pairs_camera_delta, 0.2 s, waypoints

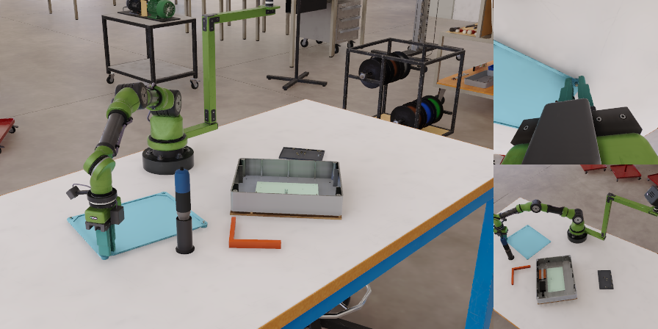R -340 204 1503, -1 92 39, -26 37 -89, 13. Camera 803, 0 -92 -39

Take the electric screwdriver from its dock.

position x=+4 y=-21 z=-7 rotation rx=-0.2 ry=+0.4 rz=-0.9 grip=+40
